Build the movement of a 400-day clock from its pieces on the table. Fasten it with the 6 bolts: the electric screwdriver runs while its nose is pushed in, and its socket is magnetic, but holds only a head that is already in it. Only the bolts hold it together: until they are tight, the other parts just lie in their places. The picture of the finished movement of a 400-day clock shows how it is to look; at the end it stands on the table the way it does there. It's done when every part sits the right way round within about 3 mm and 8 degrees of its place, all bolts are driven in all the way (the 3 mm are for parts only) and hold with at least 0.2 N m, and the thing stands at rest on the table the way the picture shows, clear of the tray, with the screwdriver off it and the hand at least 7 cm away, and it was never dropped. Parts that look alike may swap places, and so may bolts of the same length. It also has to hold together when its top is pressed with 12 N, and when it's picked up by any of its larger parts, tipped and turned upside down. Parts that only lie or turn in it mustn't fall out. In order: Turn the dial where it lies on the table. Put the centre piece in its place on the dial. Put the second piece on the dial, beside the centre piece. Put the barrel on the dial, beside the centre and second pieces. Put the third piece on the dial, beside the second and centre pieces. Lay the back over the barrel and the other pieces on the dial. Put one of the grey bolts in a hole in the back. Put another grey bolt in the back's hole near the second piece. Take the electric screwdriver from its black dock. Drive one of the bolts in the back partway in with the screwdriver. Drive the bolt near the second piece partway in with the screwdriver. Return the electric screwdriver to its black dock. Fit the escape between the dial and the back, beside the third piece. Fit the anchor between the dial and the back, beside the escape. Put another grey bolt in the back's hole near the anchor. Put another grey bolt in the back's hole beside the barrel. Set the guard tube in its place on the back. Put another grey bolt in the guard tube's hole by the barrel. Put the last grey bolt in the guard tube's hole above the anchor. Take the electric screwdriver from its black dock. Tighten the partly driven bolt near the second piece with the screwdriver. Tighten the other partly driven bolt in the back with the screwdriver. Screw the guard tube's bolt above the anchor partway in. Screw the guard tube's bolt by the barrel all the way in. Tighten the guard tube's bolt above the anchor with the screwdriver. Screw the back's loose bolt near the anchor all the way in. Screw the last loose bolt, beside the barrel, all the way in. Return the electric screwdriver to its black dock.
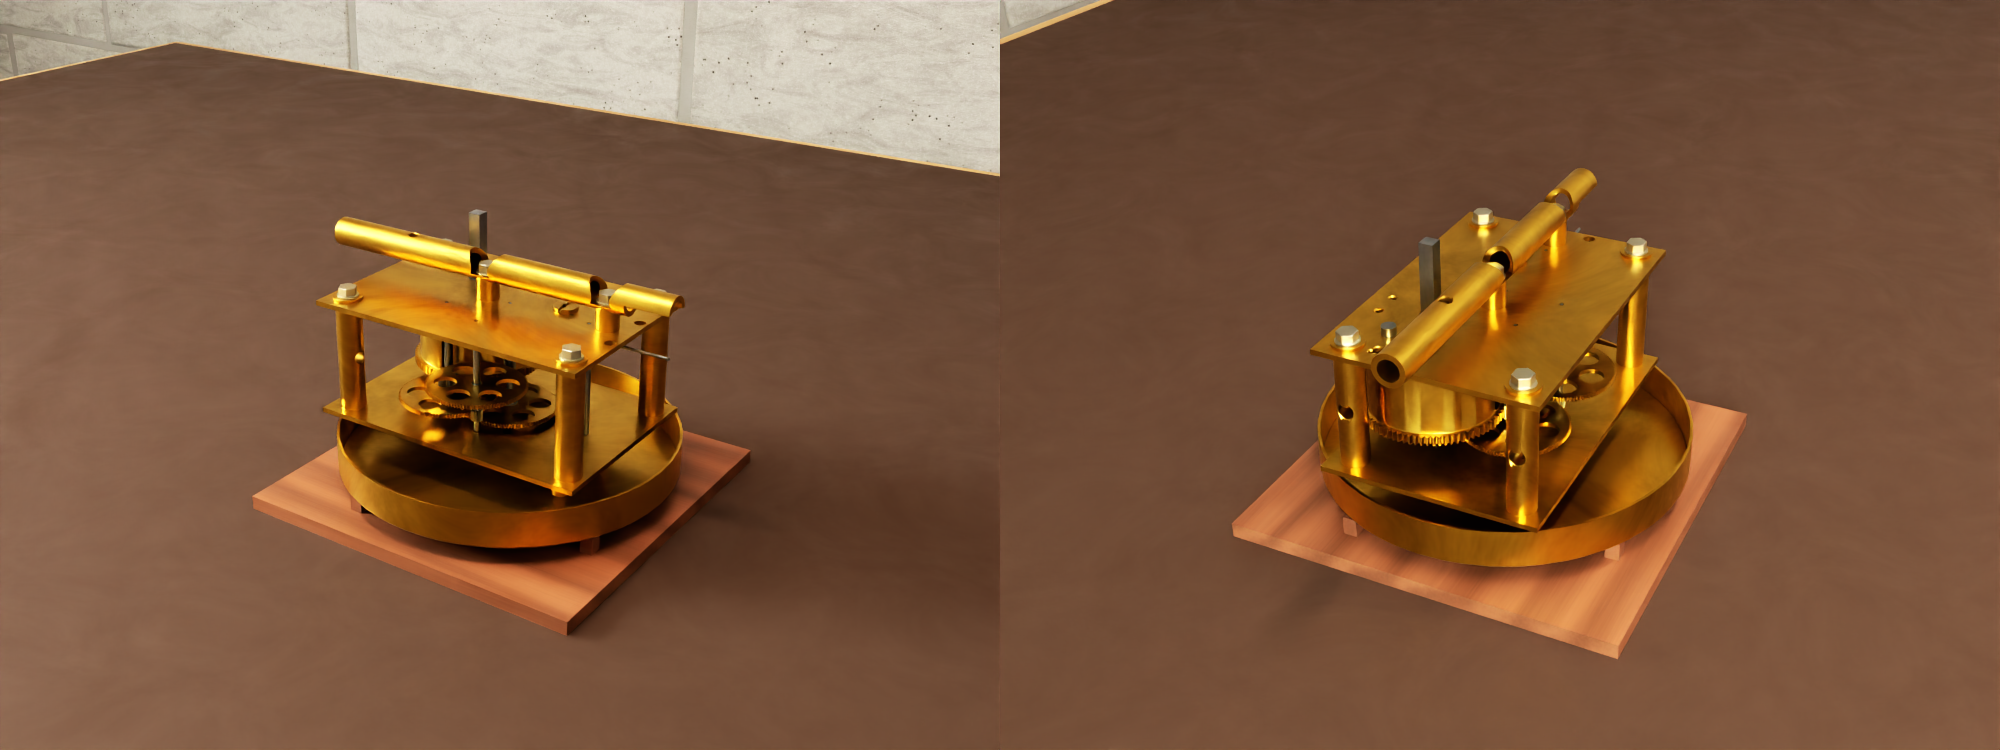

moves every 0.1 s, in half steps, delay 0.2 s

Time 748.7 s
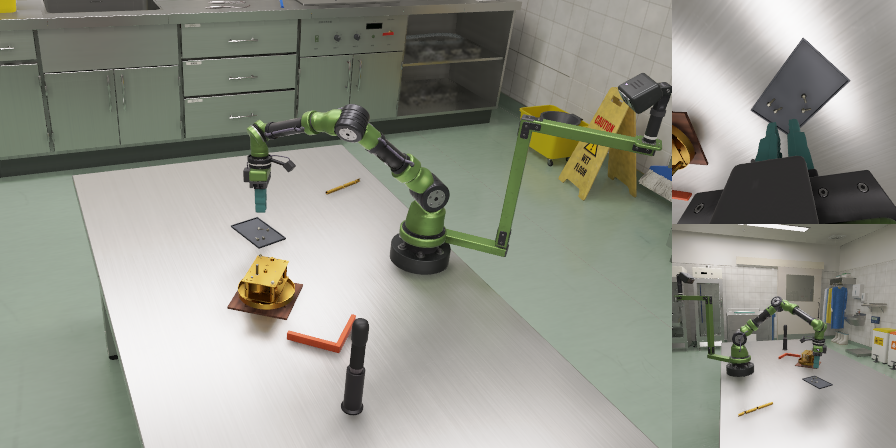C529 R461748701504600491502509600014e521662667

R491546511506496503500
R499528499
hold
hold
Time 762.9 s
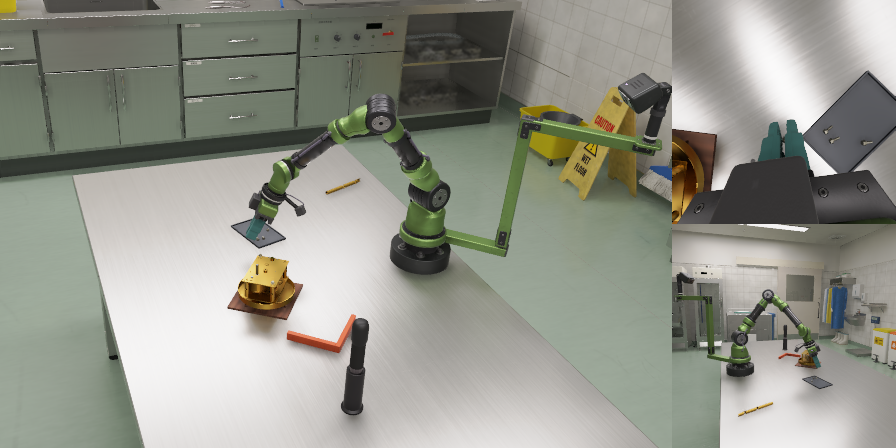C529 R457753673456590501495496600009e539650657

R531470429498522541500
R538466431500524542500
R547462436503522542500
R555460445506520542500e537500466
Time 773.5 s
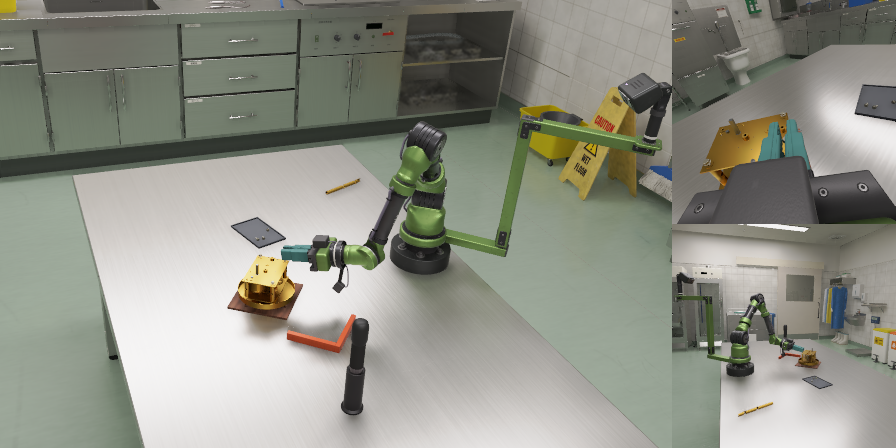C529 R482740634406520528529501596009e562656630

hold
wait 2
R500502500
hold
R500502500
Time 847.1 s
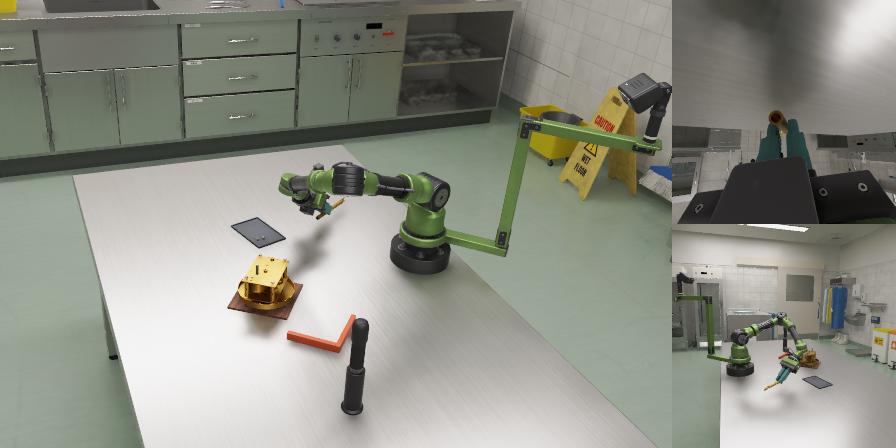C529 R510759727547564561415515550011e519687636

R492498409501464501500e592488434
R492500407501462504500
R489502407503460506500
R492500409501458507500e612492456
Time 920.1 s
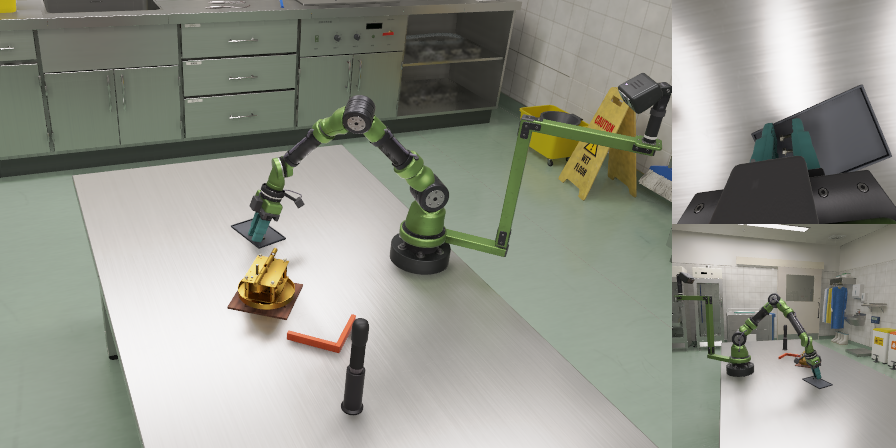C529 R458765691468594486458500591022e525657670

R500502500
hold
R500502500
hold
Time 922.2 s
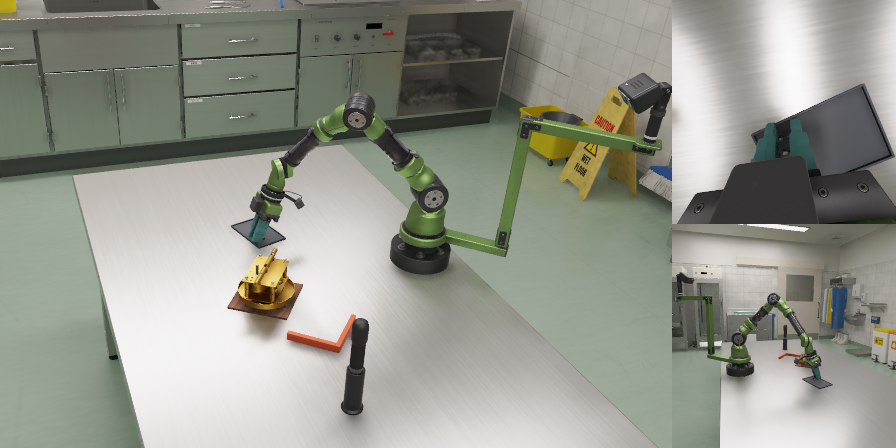C529 R458766691469594486458500591017e525657673

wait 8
R499494501
R499484501
R497480511e504498490
R497484523e496504487
R496492533e490510493
R494498537e484514499
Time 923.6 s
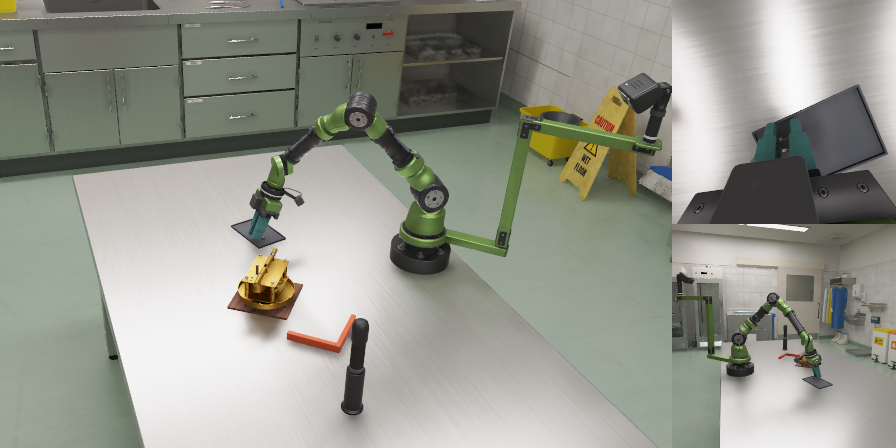C529 R458763692469594486459500591017e526656672

R493500538e482518499
R493500538e482518499
R496506527
R497516514e484518496
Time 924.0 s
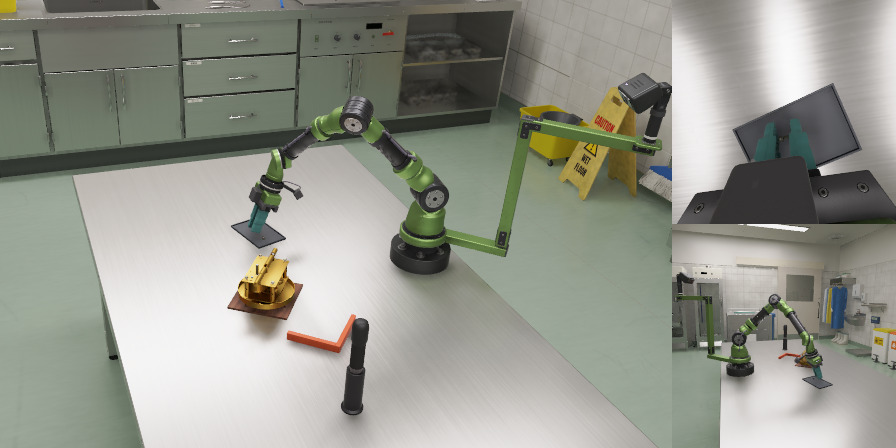C529 R457762700469594486458500591017e523659671

R499518504
R500514500
R500508500
hold
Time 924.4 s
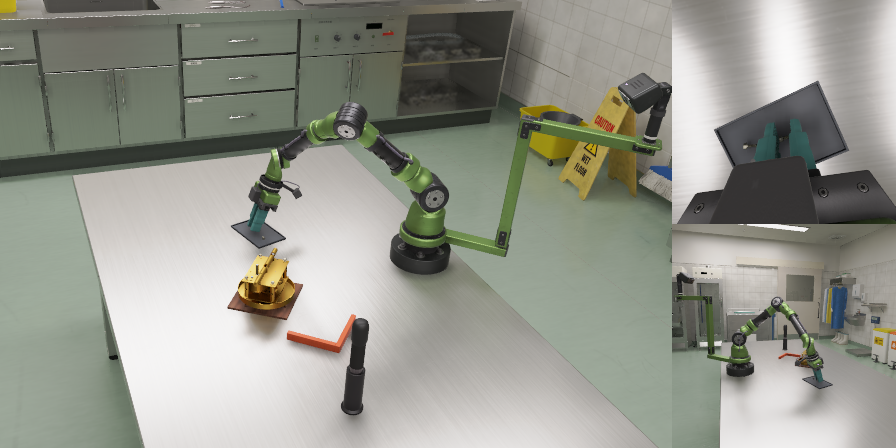C529 R456765704469594486458500591017e519663671

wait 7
R500500500500500500507
hold
hold
hold
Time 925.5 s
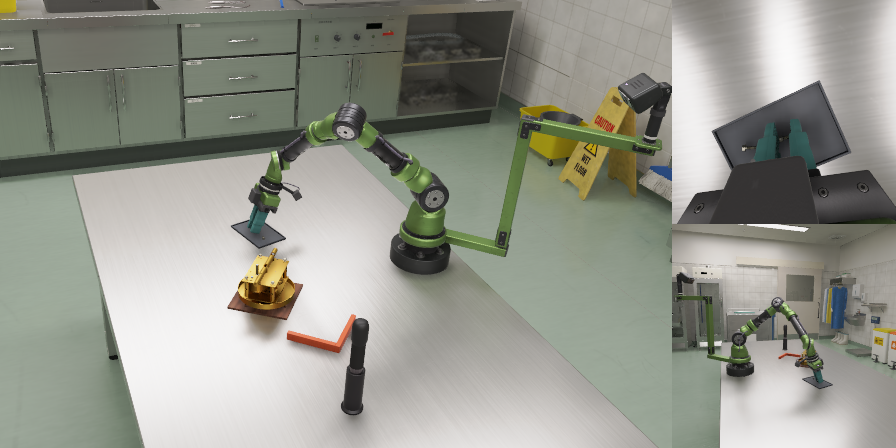C529 R456766704469594486458500591017e519663671

hold
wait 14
R503494503
R507482504
R508478503501496499500
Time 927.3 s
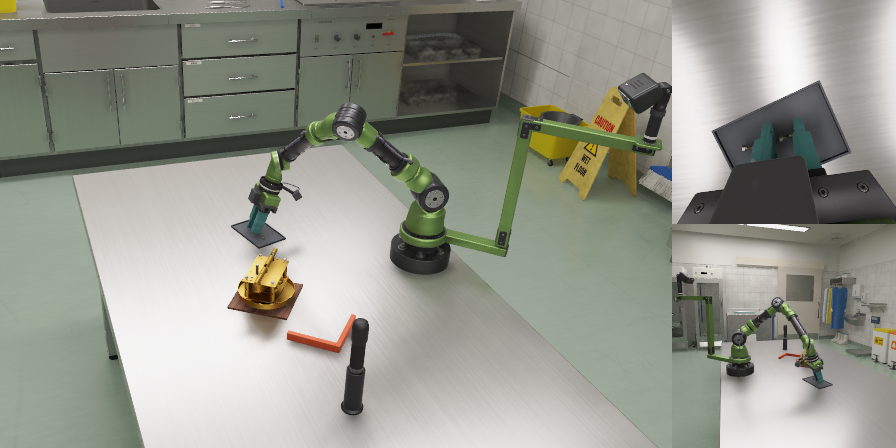C529 R456766704469594486458500591024e519663671

R506482500503490497500
R506488497506478497500
R506494492508466497500
R506498489511454497500
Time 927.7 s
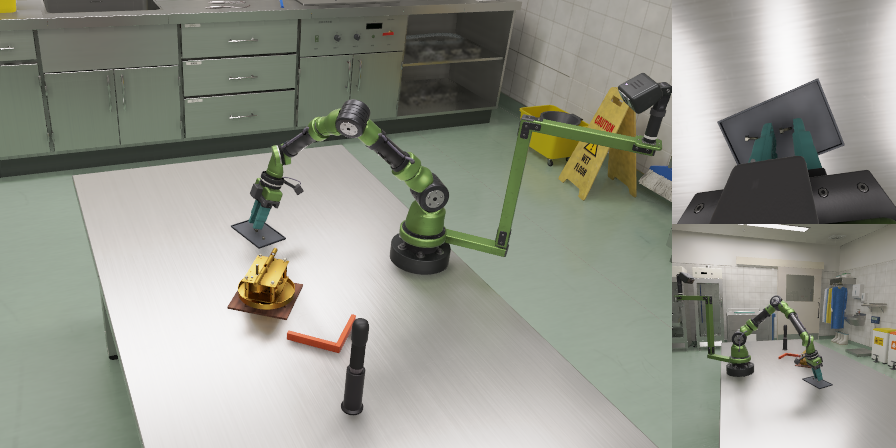C529 R458762704470594486453499588024e521661671

R506498489516448496497
R506498489516446496500e496508487
R506500489514444494500
R506500492514444494500e494508491
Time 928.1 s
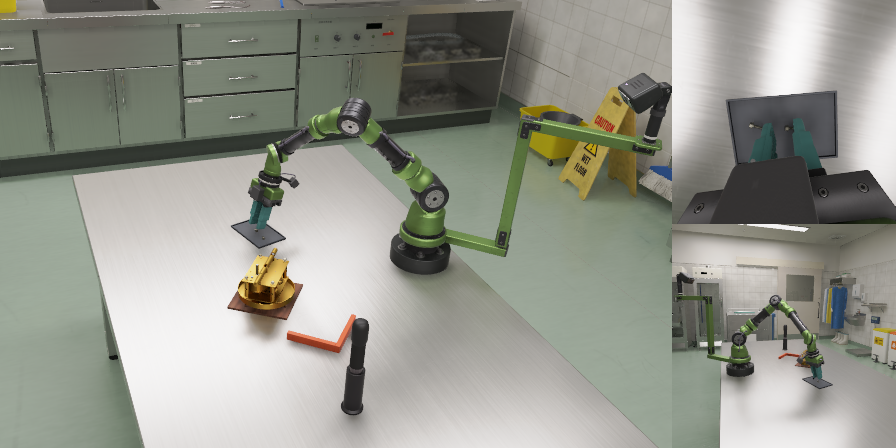C529 R459761702478597486426493567024e522660672

R504498493513446496497
R504498496511446494500
R503498500511444494497
R501500501513444496500
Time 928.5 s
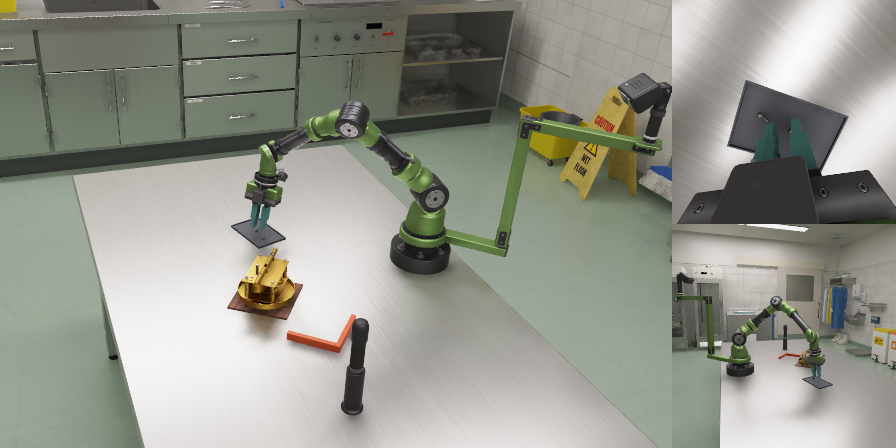C529 R460761700488599488405491529018e521661670

R501498501514444494500
R501498504513446493500
R500498506511450494500e496506496
R500498506510460496500
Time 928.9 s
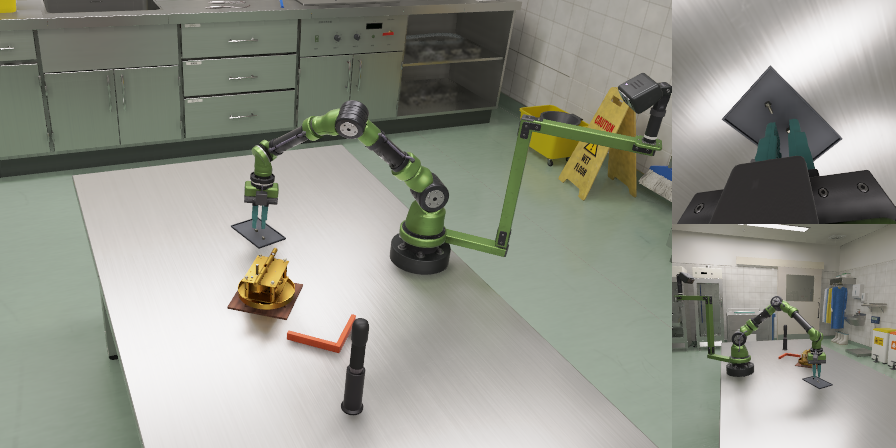C529 R461760700496600495401495486015e521661671

R499498504506470497500
R499500501503482497500
hold
hold
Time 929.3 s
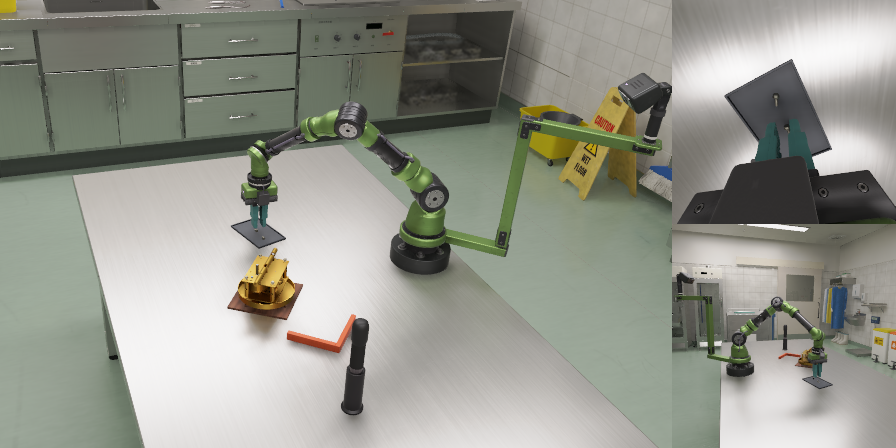C529 R461760701500600500409500459015e520662671

hold
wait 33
R499506501500496500500
R497514500500488500500
R497520500500488500500
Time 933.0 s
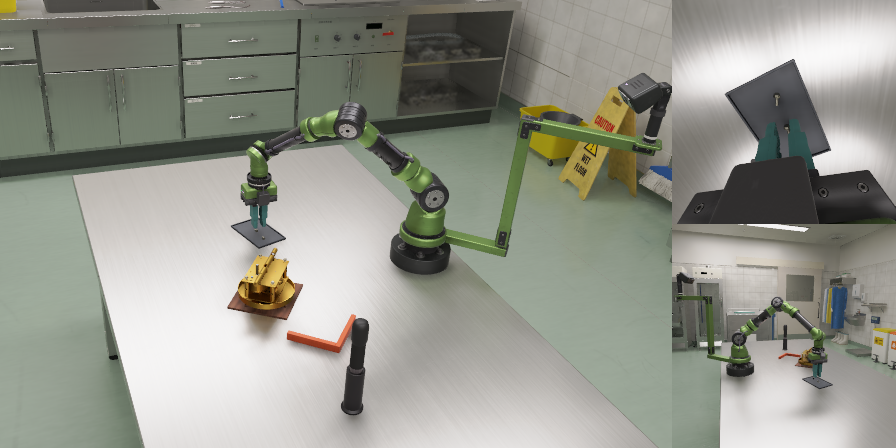C529 R461760701500600500409500458015e520662671

R500522500501492501500
R500522500
R500518500
R500510500
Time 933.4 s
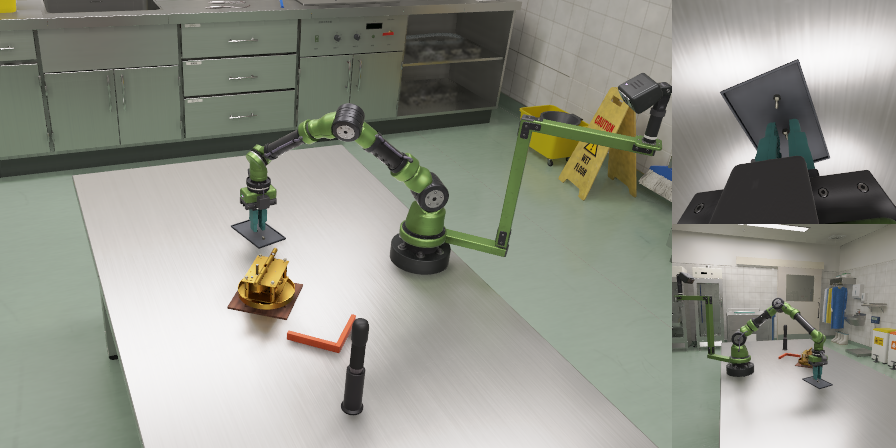C529 R460764702500600501412500452015e518664671

R500504500
hold
hold
hold
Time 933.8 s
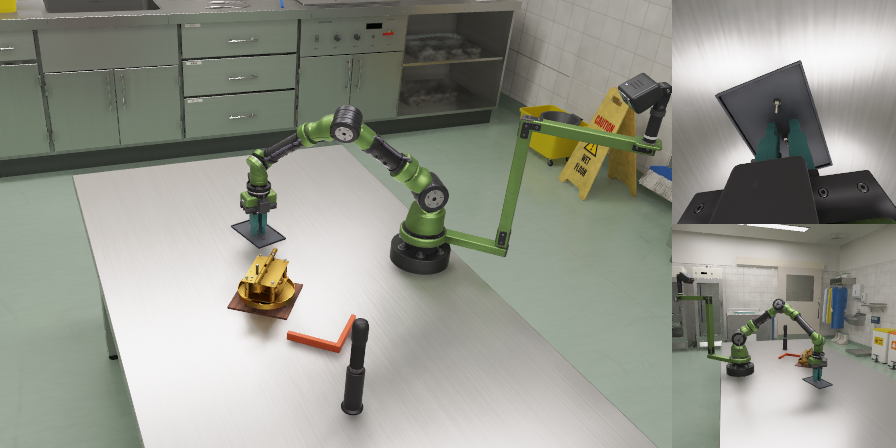C529 R460766702500600501412500452015e517665672

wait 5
R500502500
R500504500
R500504500
R500504500
R500504500
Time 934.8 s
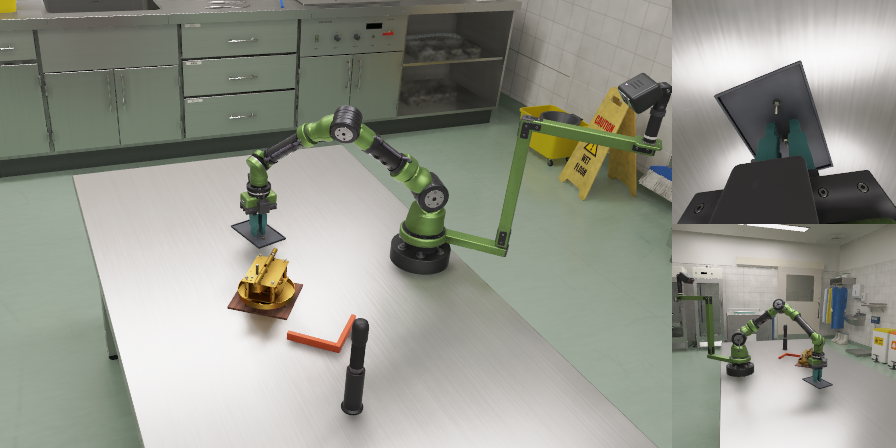C529 R460767702500600501412500452015e517665672

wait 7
Re504490533
hold
R501504501500500500497
hold
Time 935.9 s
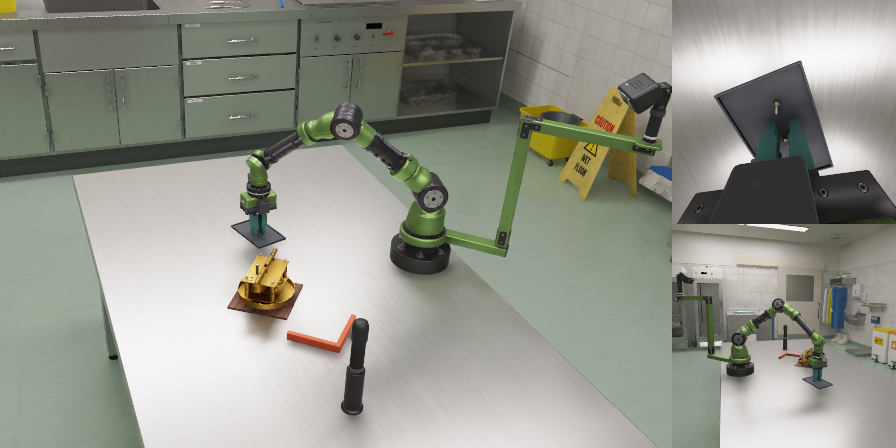C529 R460767702500600501412500452015e518664674

hold
R500504500500500500497
hold
R500504500500500500497
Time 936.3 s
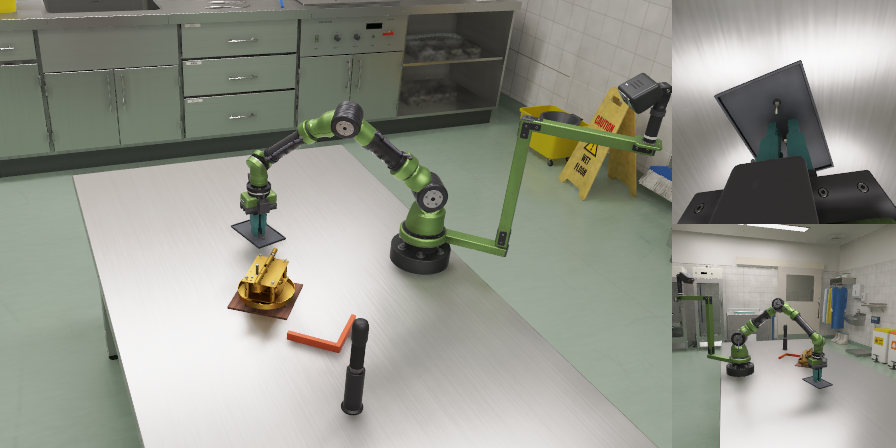C529 R460767702500600501412500452009e518664676

hold
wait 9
R501500499
R501492499e503498489
R500482500e504496482
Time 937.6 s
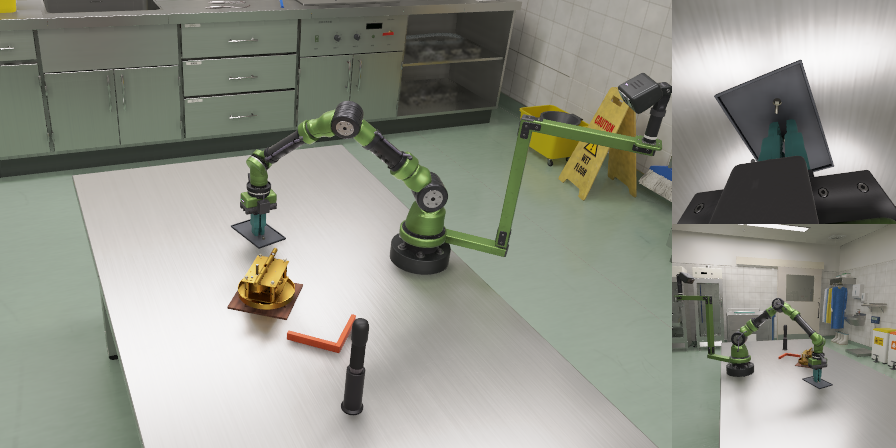C529 R460767702500600500412500452008e518664676

R500474500
R500472500
R500476500
R500486500
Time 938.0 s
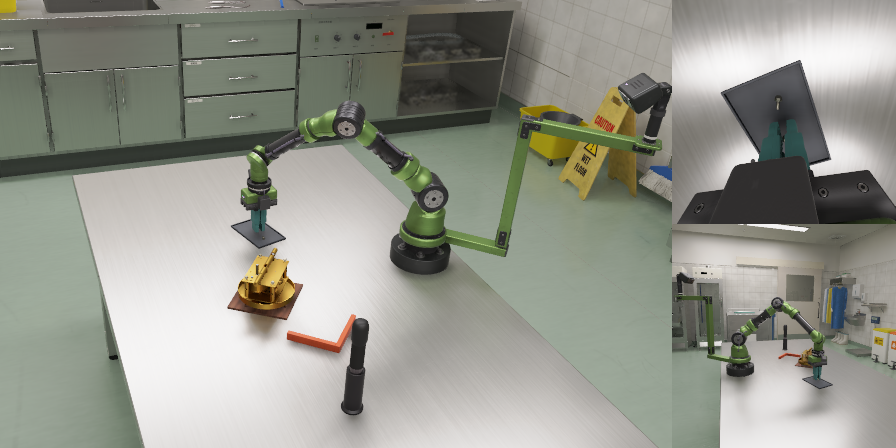C529 R460763702500600500412500452008e519663674

hold
hold
hold
hold
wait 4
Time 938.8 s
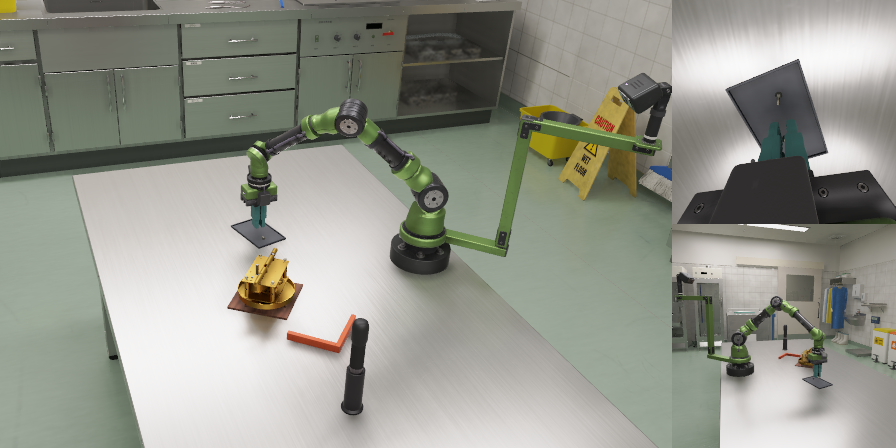C529 R460760702500600501412500452008e520661674

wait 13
R494498508504504504500
R489496517511510509500
R477494531518518516500
R463490542524526524500
R452482542525528534500
R445476532524528541500
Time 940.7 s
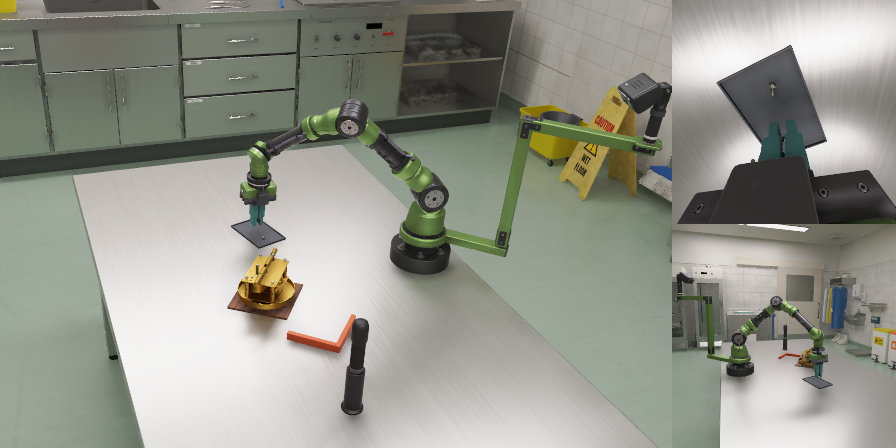C529 R458759705493599509409497459008e521661672

R438474520517524545500e504506462
R431476507510520550500
R429478491500516551500
R432478477490512552500
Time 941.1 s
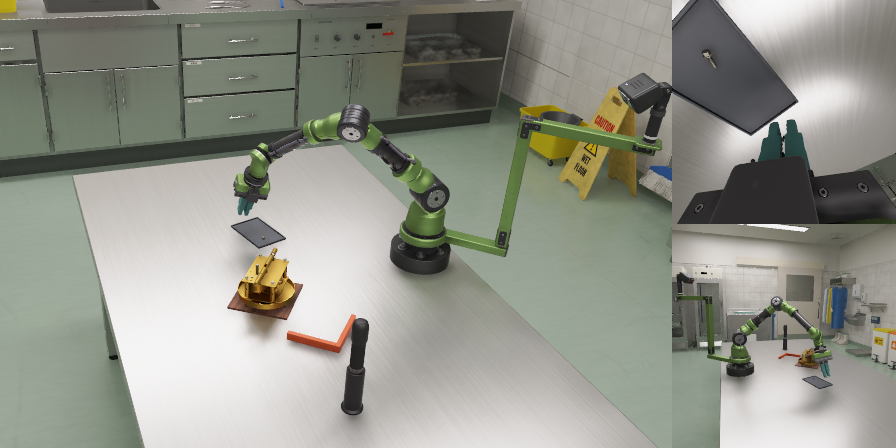C529 R446755712469591528406475476008e522662664

R442480464483506548500
R452484455480502542500
R462482456480500534500
R475484466486498523500e506490542
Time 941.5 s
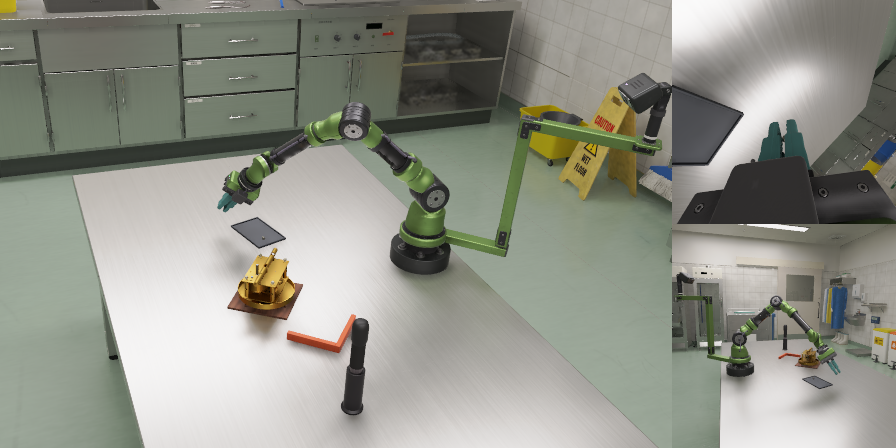C529 R432750708440576527420441487008e523660668

R486488475490496513500e503496508
R492494475489496508500e501500499
R492496480489498508500
R492496480489498508500e499500501
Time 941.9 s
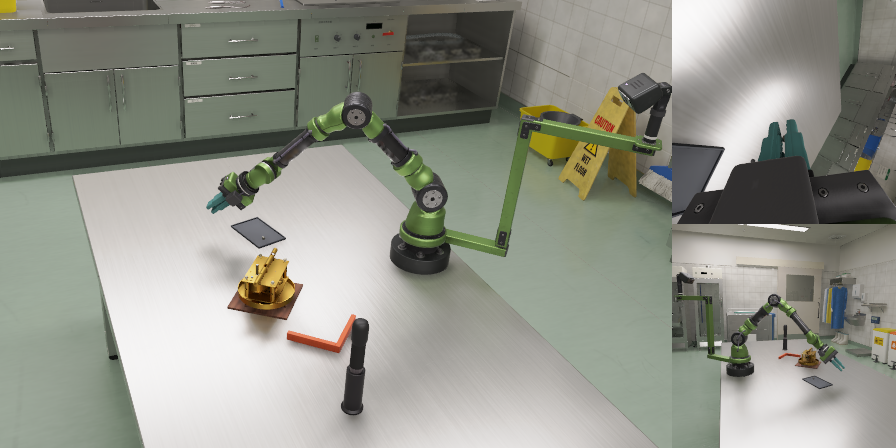C529 R426747700427566519432427494008e524657677

R492494480491498508500
R493494479491498508500
R492494477487496510500e500500503
R492486449475492514500e503498500
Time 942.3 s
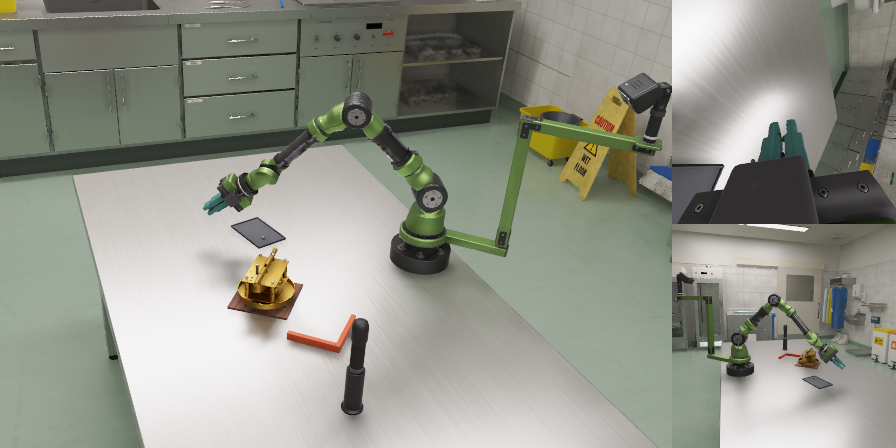C529 R424746696423562512437422498008e524657677

R493480414462486518500
R500476398452482517500
R509476401449480511500
R517478398449478506500
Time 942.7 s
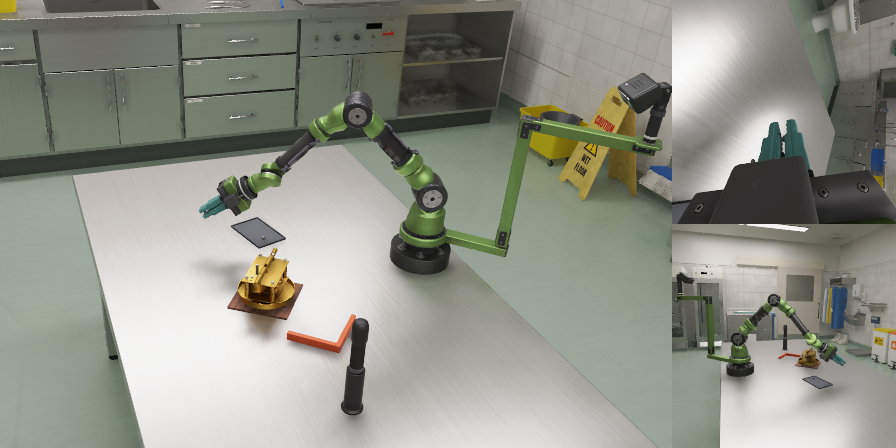C529 R422743684416555496445417509008e524657677

R523480398449476500500e500500489
R533482403451474493500e500500483
R543484407453472487500e500500483
R551482412456472484500e503500483
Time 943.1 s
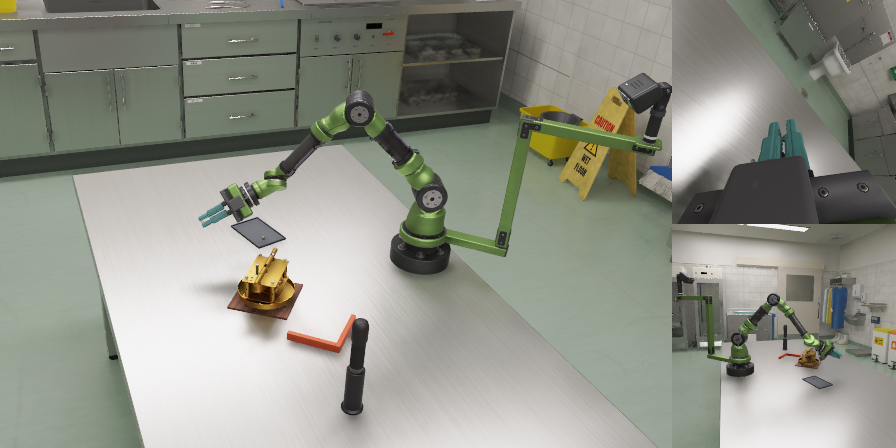C529 R426738662417543464446422532008e525656677

R558482417458472480500e504500479
R565482424460472474500e504500479
R570484428463470472500e503500477
R578488437465468467500e501504479
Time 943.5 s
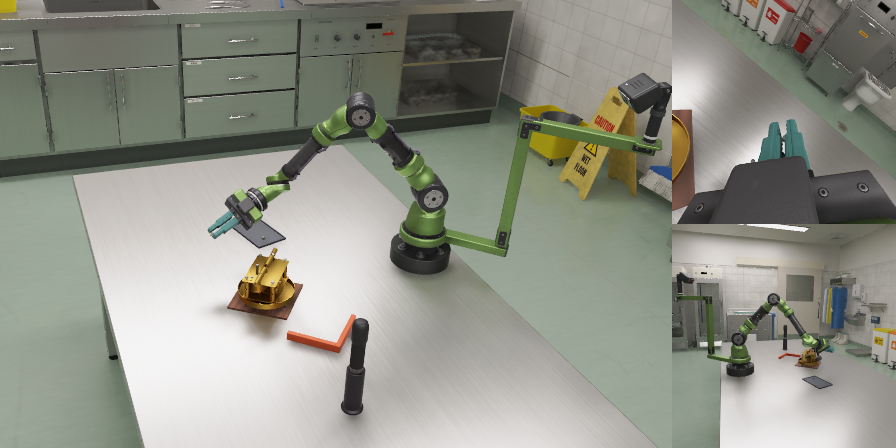C529 R437735643433535435430442541008e526656672

R585492447468466465500
R589494454472466463500e499502496
R586494459476468462500
R575504465482472467500
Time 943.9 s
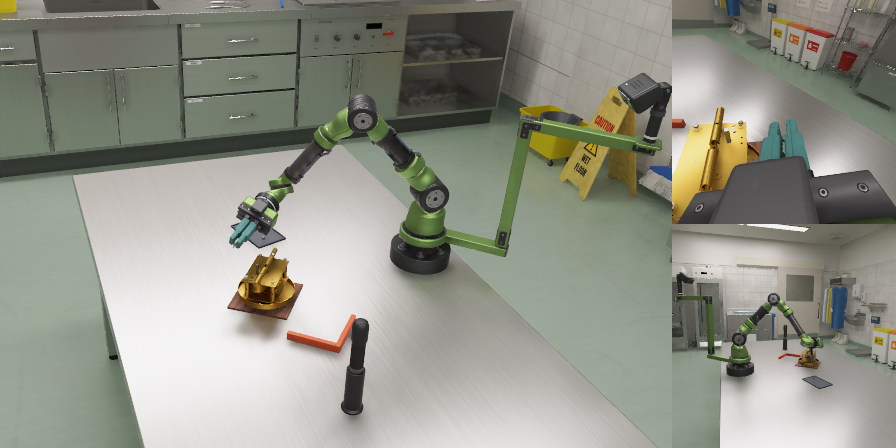C529 R454732629459528413410472534008e526656669

R558514473486478475500e487514496
R535524485493486484500e482520482
R511530494
R501522499
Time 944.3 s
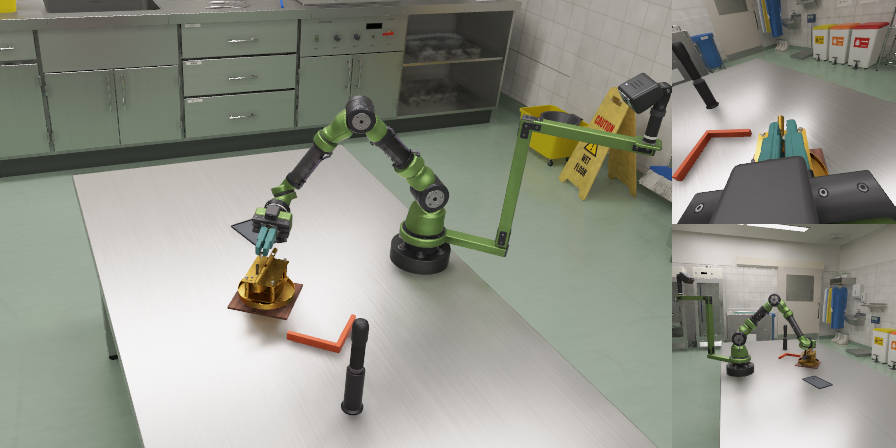C529 R470733621484522404401499516008e525657668

hold
hold
hold
hold
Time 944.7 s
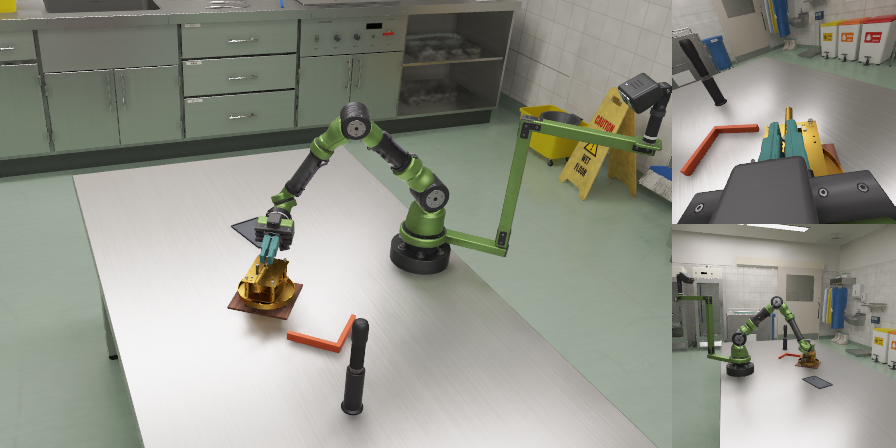C529 R472737620487522403401501514008e522660667

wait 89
R499504499500502500500
R500504497
hold
hold
hold
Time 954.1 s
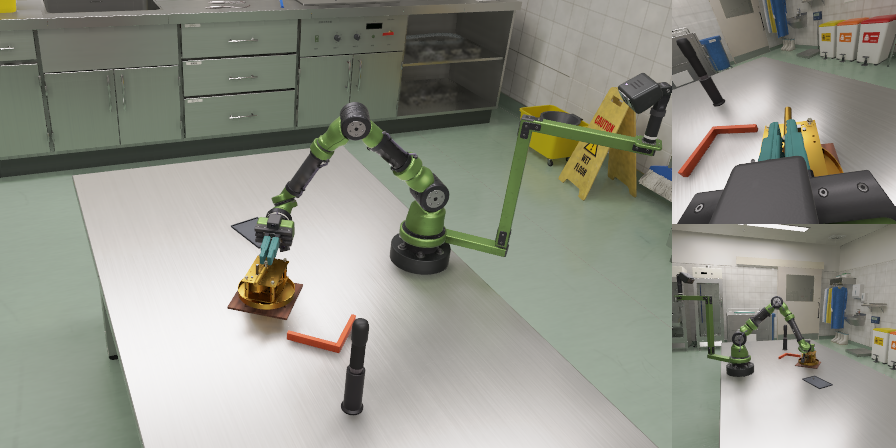C529 R472738620486522403401501515008e522661666

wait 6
R499500499
hold
R499502499
hold
hold
hold
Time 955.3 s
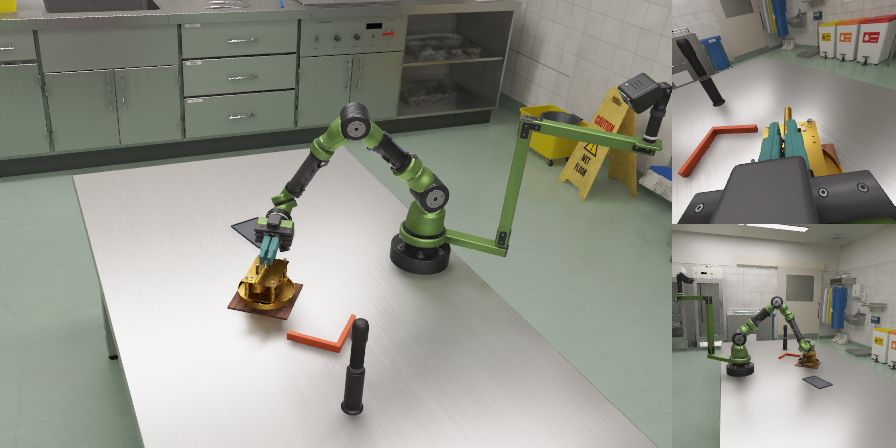C529 R472738620486522403401501515008e522661666

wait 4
R501500499
R503500497
hold
hold
hold
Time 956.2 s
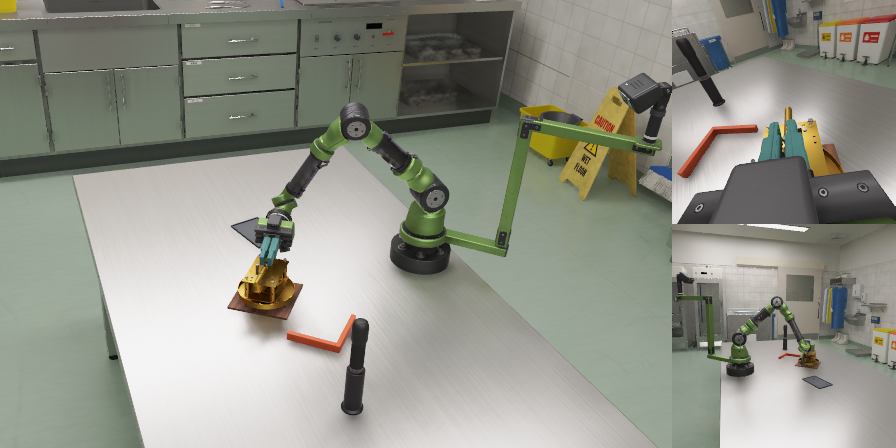C529 R472738619486522403401501515008e522661666

hold
Re499498510
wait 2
R499498501
R497498503
